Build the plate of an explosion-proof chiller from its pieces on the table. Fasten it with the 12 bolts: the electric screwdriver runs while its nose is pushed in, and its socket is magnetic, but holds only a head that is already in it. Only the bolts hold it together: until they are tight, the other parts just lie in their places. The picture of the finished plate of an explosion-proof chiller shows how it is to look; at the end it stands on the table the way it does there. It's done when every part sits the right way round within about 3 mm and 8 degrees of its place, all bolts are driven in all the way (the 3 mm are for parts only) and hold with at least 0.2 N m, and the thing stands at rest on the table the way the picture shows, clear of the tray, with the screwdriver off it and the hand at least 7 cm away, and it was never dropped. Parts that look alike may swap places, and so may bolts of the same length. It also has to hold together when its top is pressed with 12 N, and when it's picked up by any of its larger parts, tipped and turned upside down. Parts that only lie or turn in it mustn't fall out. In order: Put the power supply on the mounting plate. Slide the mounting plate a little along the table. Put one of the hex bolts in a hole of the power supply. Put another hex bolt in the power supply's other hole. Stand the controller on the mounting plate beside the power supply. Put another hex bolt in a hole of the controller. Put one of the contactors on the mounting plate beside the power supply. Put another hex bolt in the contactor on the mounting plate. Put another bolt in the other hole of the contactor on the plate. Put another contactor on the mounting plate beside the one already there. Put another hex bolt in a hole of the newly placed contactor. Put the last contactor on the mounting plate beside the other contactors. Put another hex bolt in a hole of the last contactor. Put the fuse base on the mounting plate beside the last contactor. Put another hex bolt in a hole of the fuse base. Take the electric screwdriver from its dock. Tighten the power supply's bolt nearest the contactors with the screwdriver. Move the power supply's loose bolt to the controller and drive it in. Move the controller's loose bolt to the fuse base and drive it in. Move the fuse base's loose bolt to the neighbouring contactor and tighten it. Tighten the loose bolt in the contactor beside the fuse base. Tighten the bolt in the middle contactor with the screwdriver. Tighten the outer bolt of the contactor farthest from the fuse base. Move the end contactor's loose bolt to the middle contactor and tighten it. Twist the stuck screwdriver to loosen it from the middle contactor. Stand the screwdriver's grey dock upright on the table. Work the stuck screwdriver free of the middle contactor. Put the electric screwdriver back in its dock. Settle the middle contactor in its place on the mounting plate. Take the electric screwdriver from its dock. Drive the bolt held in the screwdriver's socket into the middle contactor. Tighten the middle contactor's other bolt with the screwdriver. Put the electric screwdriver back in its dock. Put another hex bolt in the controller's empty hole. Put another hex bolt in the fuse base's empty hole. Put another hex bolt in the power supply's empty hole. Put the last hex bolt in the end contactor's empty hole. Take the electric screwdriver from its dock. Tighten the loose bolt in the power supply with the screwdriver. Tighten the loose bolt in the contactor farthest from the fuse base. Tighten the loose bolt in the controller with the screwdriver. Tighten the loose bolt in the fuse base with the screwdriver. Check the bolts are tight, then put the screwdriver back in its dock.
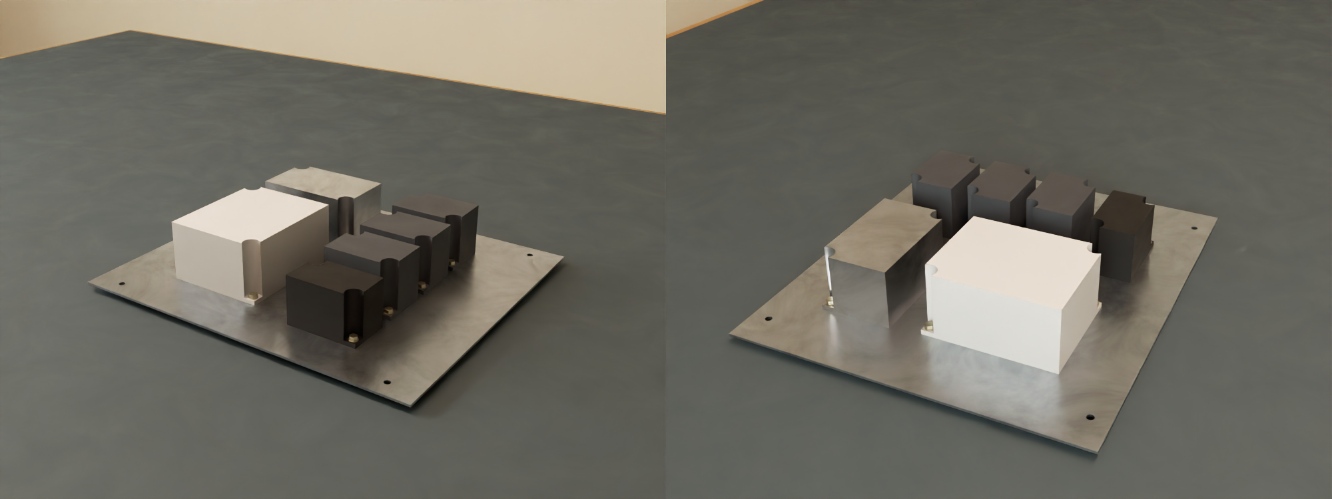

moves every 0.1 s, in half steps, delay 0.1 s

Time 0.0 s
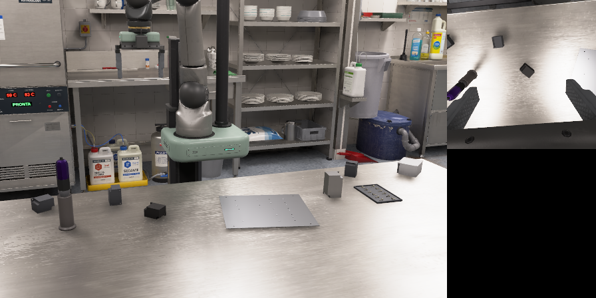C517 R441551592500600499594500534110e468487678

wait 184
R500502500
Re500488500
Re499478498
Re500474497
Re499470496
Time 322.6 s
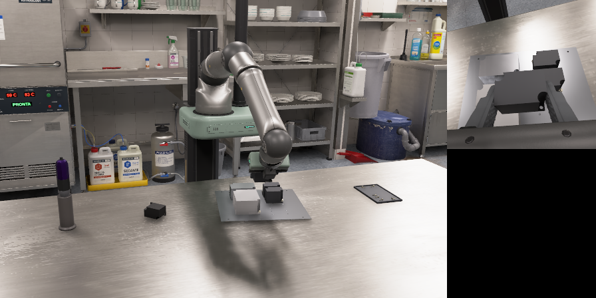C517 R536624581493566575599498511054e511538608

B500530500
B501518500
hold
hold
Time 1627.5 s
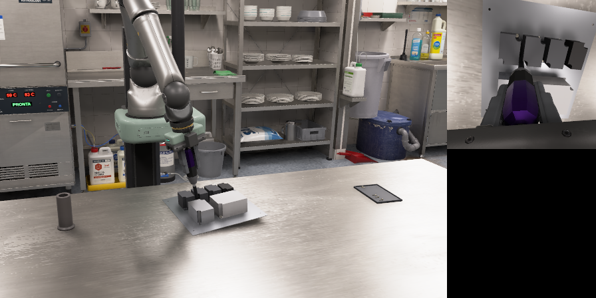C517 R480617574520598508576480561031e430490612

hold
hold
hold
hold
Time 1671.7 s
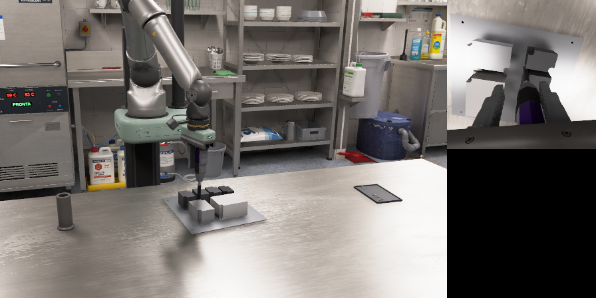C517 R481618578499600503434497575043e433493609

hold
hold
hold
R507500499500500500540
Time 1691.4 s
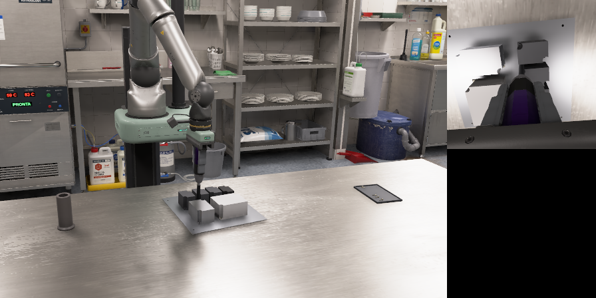C517 R483620582498600499456500590031e439490613

hold
hold
hold
hold
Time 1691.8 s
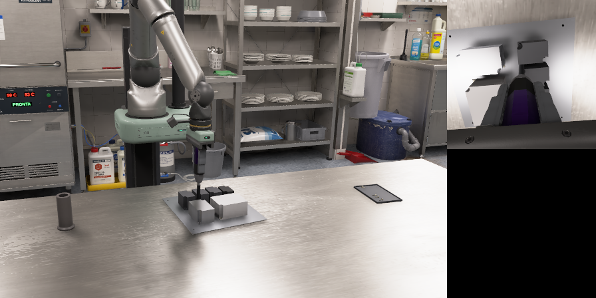C517 R483620582498600498456501590031e439490613

hold
hold
hold
hold
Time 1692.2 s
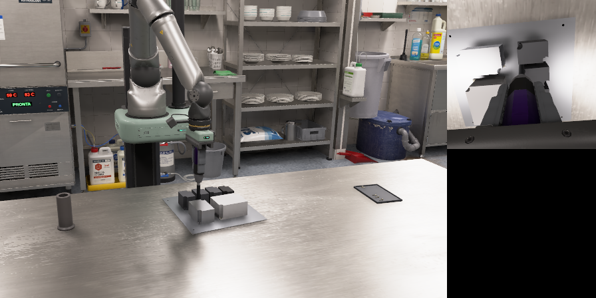C517 R482620582499600498456501590031e439490613

hold
hold
hold
hold
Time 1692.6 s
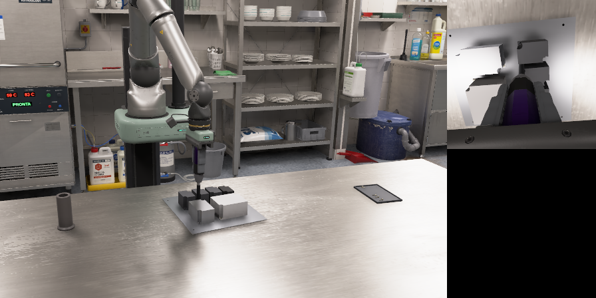C517 R482620583499600498456502590031e438490613

hold
hold
hold
hold
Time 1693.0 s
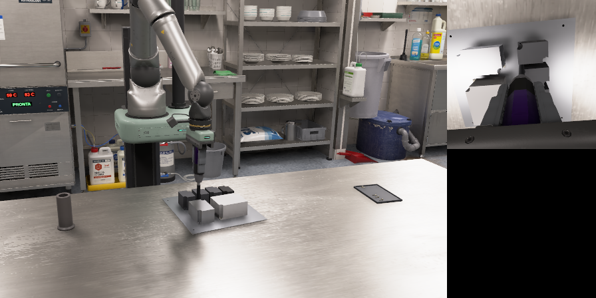C517 R482620582499600498456501590031e439490613

hold
R500498500500500500500
hold
hold
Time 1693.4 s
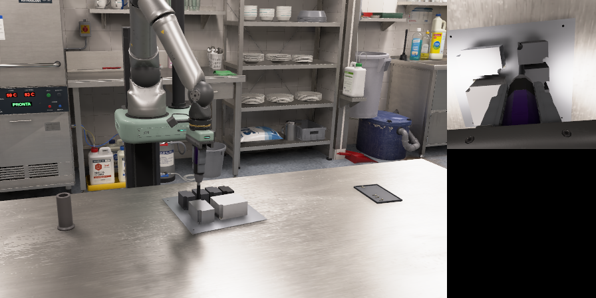C517 R482619582499600498456502590031e439489614

hold
hold
hold
hold
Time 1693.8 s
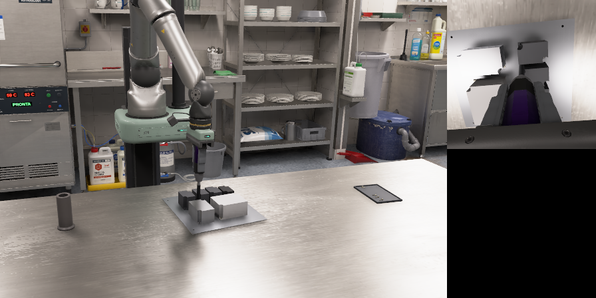C517 R482619582498600497456501590031e439489614

R500502500
R502496499
R502494499
R500490500
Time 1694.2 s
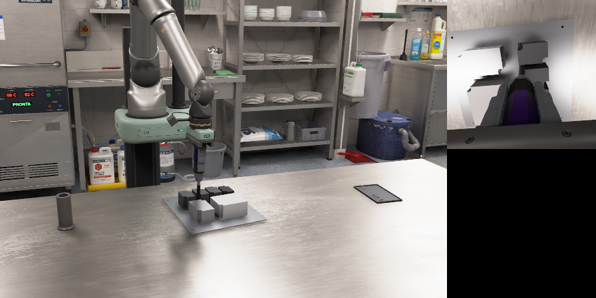C517 R482619582498600497456501590031e439489614

R500490500
hold
hold
hold
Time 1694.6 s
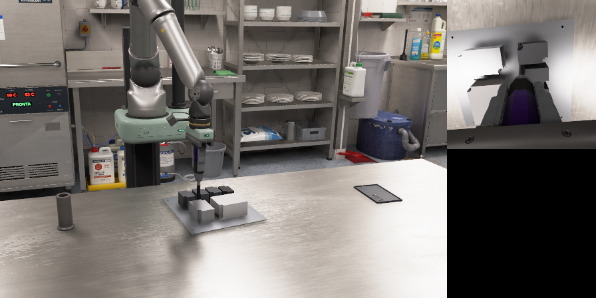C517 R482619582498600497456502590031e439489614

hold
hold
hold
hold
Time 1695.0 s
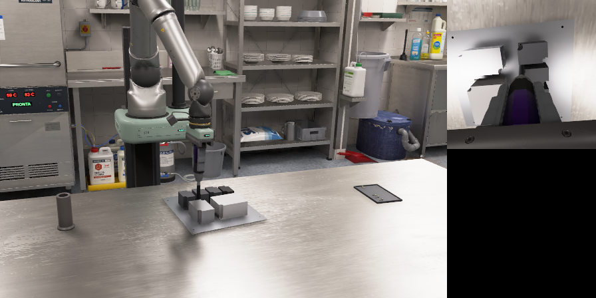C517 R482619582498600497456501590030e439489614

hold
hold
hold
hold
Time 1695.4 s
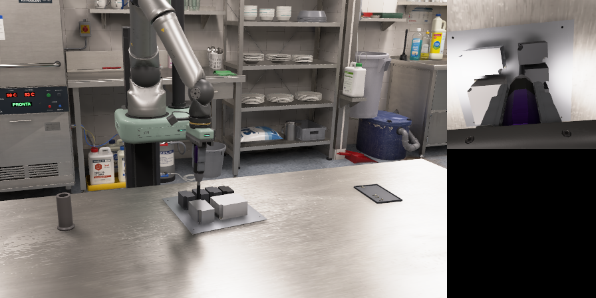C517 R482618582497600497456501590031e439489615

hold
hold
hold
hold
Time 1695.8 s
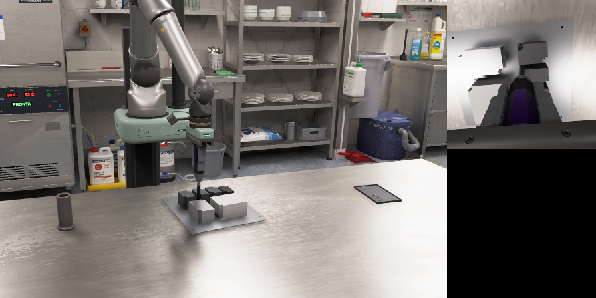C517 R482618582498600497456502590030e439488615

hold
hold
hold
hold
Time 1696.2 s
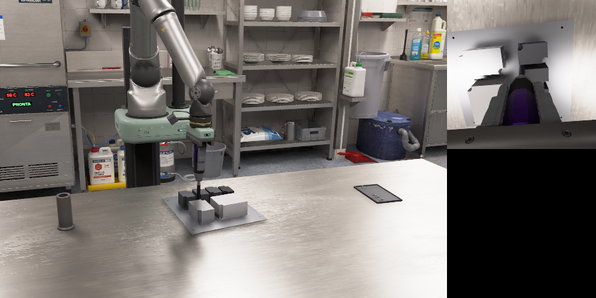C517 R482618582497600497456501590030e439489614

hold
hold
hold
hold
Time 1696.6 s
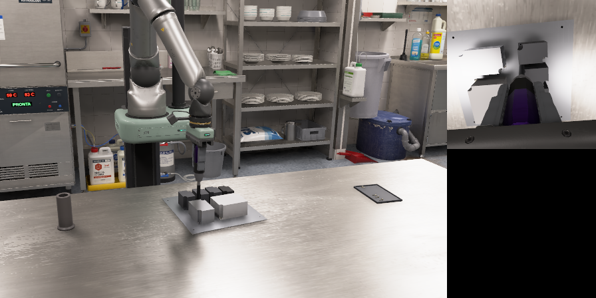C517 R482618582498600497456501590031e439488615

hold
hold
hold
hold
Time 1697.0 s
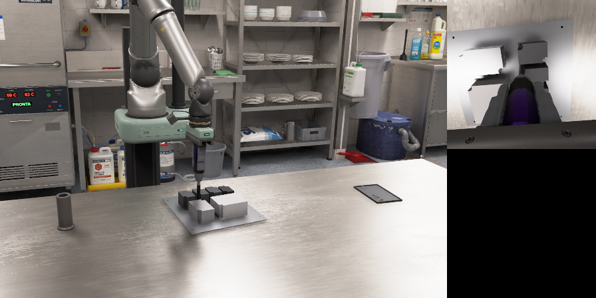C517 R482618582498600497456502590031e439488615

hold
hold
hold
hold
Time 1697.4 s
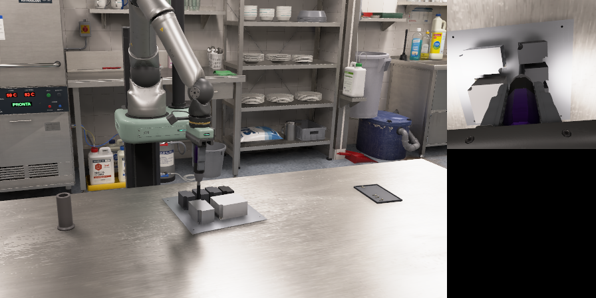C517 R482618582498600498456501590031e438488615

hold
hold
hold
hold
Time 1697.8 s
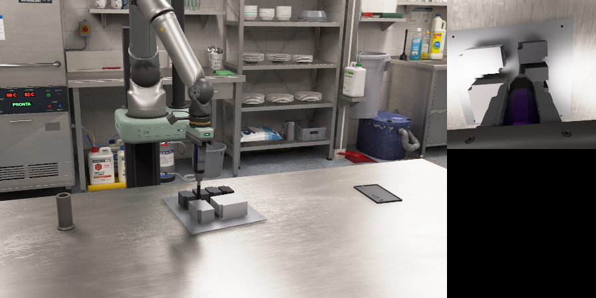C517 R482618582498600498456501590031e438488615

hold
hold
R500500500
hold
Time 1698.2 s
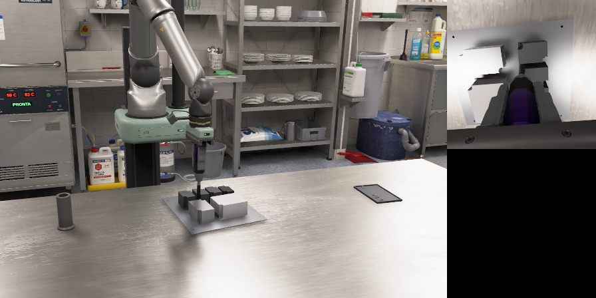C517 R482618582498600498456501590031e439488615

hold
hold
hold
hold
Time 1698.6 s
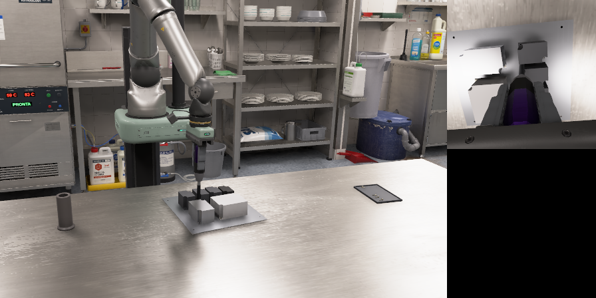C517 R482618582498600497456502590030e439488615

hold
hold
hold
hold
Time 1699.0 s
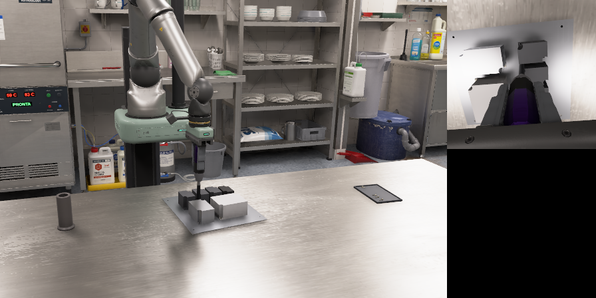C517 R482617582498600498456501590031e438488615

hold
hold
hold
hold
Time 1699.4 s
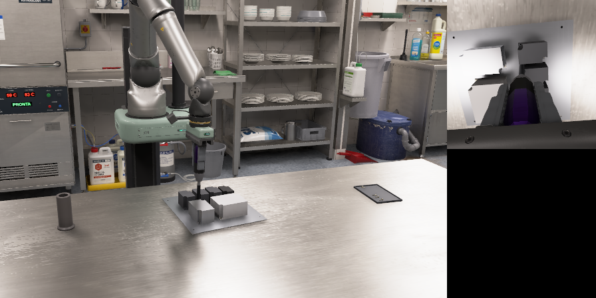C517 R482617582498600497456501590031e439488615

hold
hold
hold
hold
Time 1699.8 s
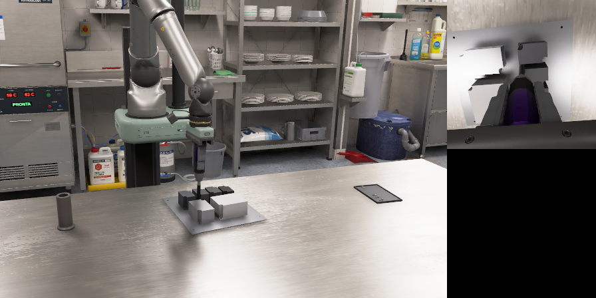C517 R482617582498600497456501590031e439488615

hold
hold
hold
hold
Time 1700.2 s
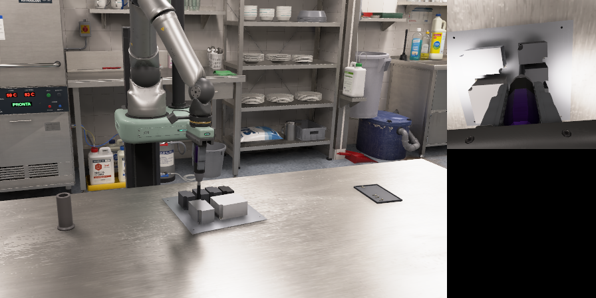C517 R482617582497600497456501590030e439488615

hold
hold
hold
hold
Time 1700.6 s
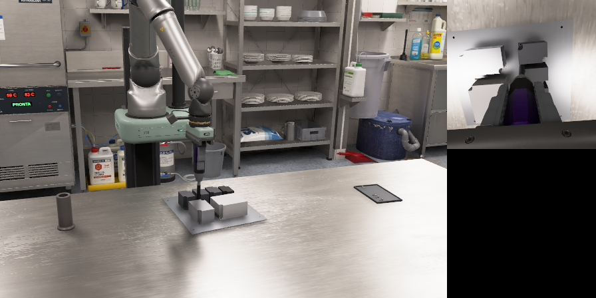C517 R482617582498600497456501590030e439488615

hold
hold
hold
hold
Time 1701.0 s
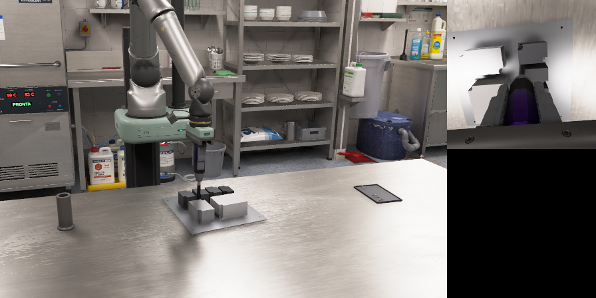C517 R482617582497600497456501590030e439488615

hold
hold
hold
hold
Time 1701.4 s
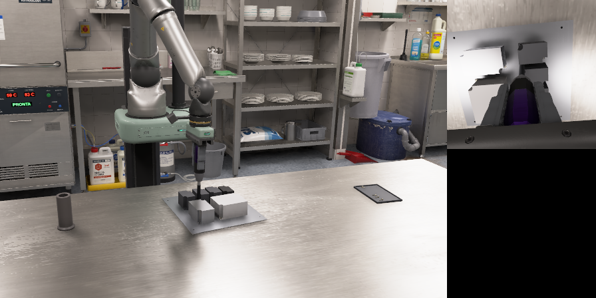C517 R482617582497600497456501590030e439488615

hold
hold
hold
hold
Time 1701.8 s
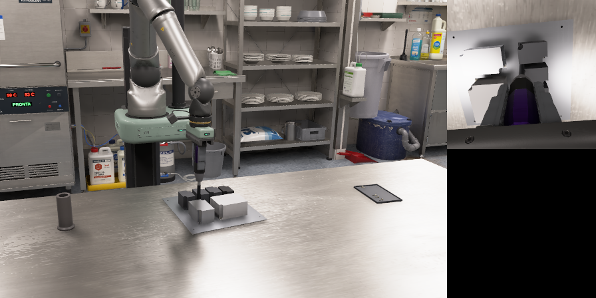C517 R482617582498600497456502590031e439488615

hold
hold
hold
hold
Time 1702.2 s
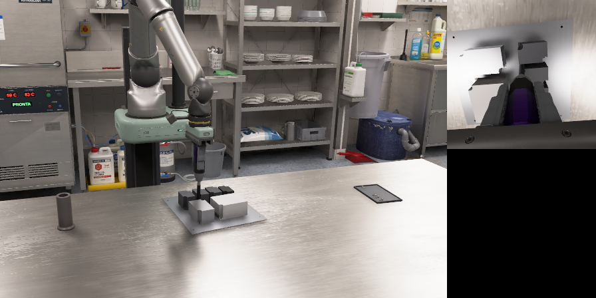C517 R482617582498600497456502590031e438488615

hold
hold
hold
hold
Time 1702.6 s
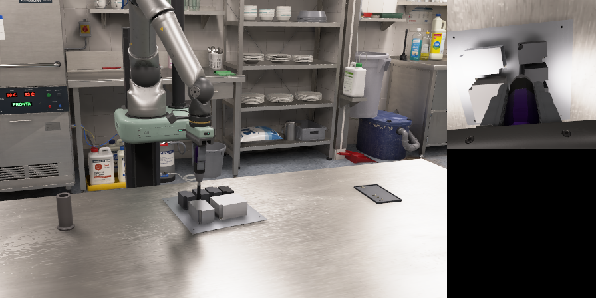C517 R482617582498600497456501590031e439488615

hold
hold
hold
hold
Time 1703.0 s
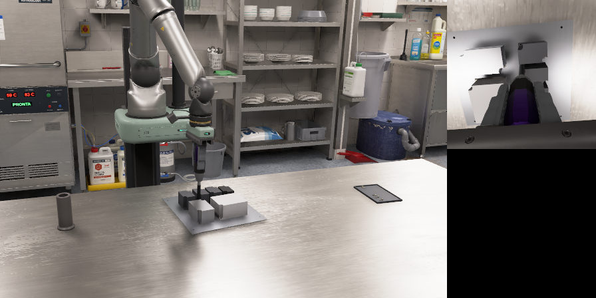C517 R482617582497600497456501590031e439488615

hold
hold
hold
R502502499503500497540
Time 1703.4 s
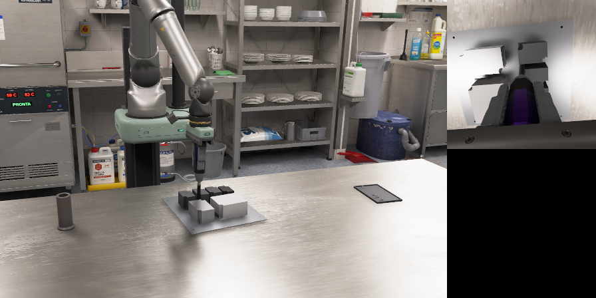C517 R482617582498600497456502590031e439488615

R501504502500500497540
R501502502499500498536
hold
hold
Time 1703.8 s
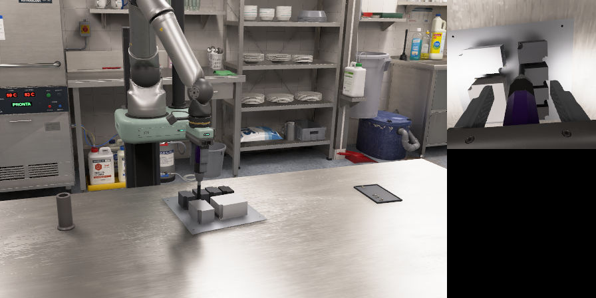C517 R482618582499600497456502590079e438488615

hold
hold
hold
hold
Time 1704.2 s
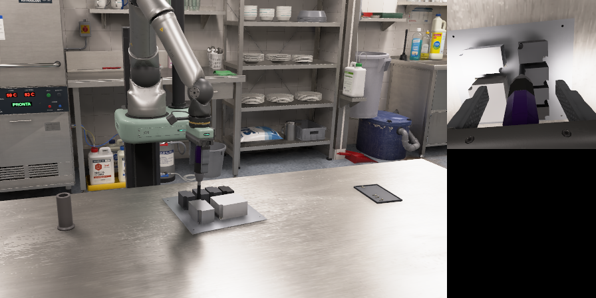C517 R482618582499600497456502590085e438488615

hold
hold
hold
hold
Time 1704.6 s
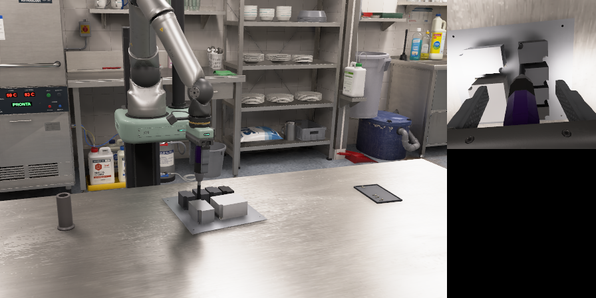C517 R482618582499600497456502590085e438488615

hold
hold
hold
hold
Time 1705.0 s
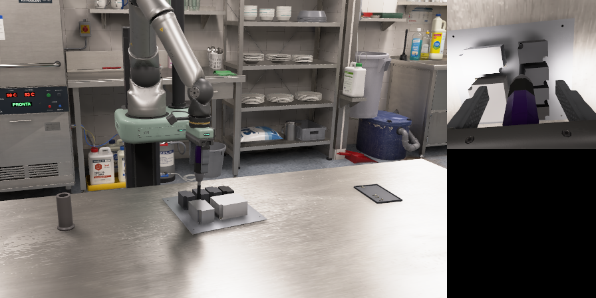C517 R482618582499600497456502590085e438488615

hold
hold
hold
hold
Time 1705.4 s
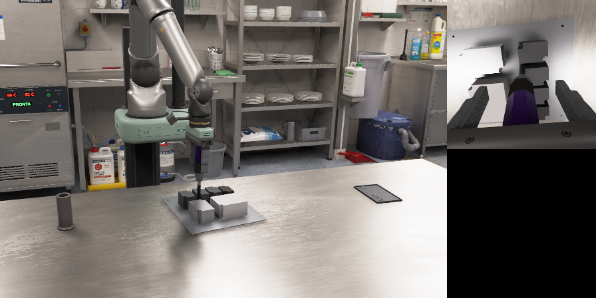C517 R482618582499600497456502590085e438488615

hold
hold
hold
hold
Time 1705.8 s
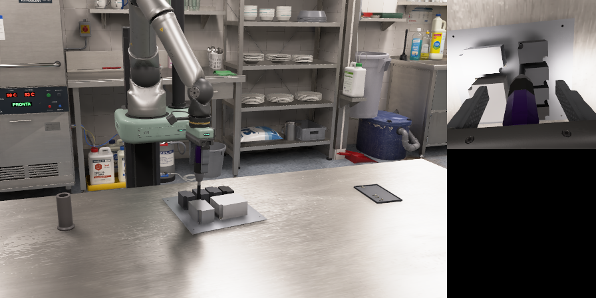C517 R482618582499600497456502590085e438488615

hold
hold
hold
hold
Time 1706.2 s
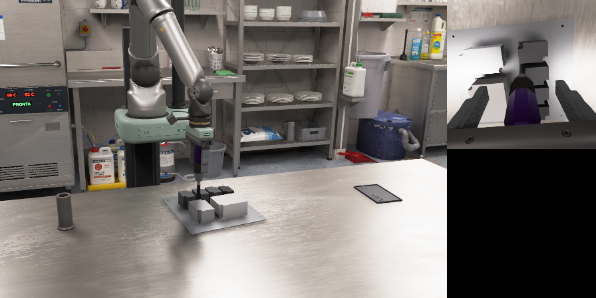C517 R482618582499600497456502590085e438488615

R500498500503494500500
R499496498503486500500
R497496500503476500500
R497494500504466499500
